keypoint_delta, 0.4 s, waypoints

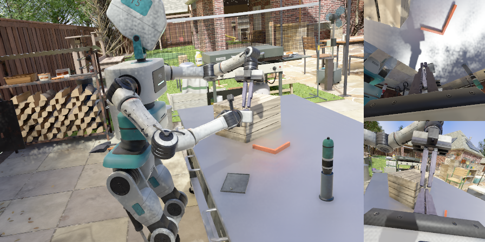R 259 406 1377, 44 16 88, 90 0 -44, 2. L 263 374 1386, -24 85 -47, 89 1 -45, 12. Base. Camera 1380, -3 29 96, 99 11 0

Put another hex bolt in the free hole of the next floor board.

R500500500504500498496500502 L499504498500501500500501500 B500500500
